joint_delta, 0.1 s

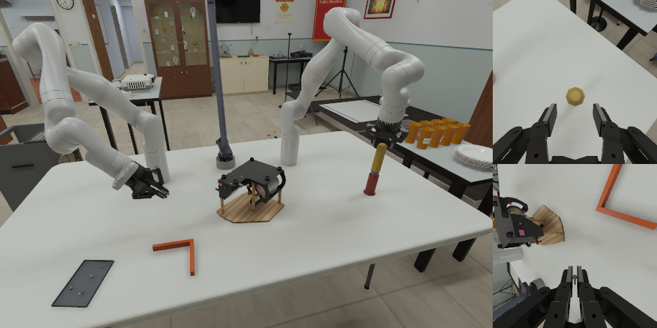R joints -55 42 -51 110 -7 55 31, 406 -287 923, -11 62 -78, 26 -73 -63, 6. L joints -18 30 -9 85 28 85 47, 432 540 1015, -35 35 -87, 71 71 0, 55. Camera 1146 -181 1410, -85 22 -49, 25 97 -1

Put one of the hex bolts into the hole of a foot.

R468523446545484471576495
